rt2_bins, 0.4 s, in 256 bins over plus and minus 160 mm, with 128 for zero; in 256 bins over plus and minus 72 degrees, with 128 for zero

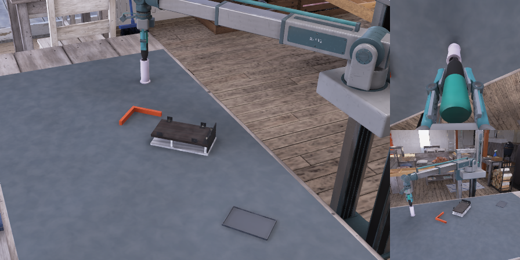R 576 -821 182, 1 0 -100, -50 -87 0, 34. Base. Camera 1310 1210 1097, -37 -76 -54, -90 43 2

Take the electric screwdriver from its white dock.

0 127 130 181 128 128 128 255 128 128 128
